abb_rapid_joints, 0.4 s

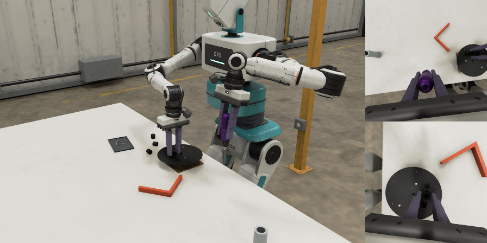R joints 72 0 -86 81 -109 91 -12, 420 67 68, 1 -1 -100, 100 4 1, 30. L joints 95 82 -80 131 -87 95 -128, 360 334 236, 17 0 -98, 5 -100 0, 33. Torso joints 358. Base. Camera 1081 1237 751, -48 -79 -38, -85 52 -2
T_ROB_R: MoveAbsJ [72.4,0.2,-86.4,81.1,-109.0,91.1,-12.1], vmax, fine, tool0;
T_ROB_R: g_MoveTo 30.4;
T_ROB_L: MoveAbsJ [94.6,82.2,-79.6,131.3,-87.4,94.6,-128.2], vmax, fine, tool0;
T_ROB_L: g_MoveTo 33.4;
Set_torso [358.1];
Set_base [0.0,0.0,0.0];

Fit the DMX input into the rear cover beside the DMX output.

T_ROB_R: MoveAbsJ [72.2,0.2,-86.6,81.0,-109.2,90.9,-12.1], vmax, fine, tool0;
T_ROB_R: g_MoveTo 0.2;
T_ROB_L: MoveAbsJ [94.7,82.2,-79.6,131.3,-87.3,94.7,-128.2], vmax, fine, tool0;
T_ROB_L: g_MoveTo 23.1;
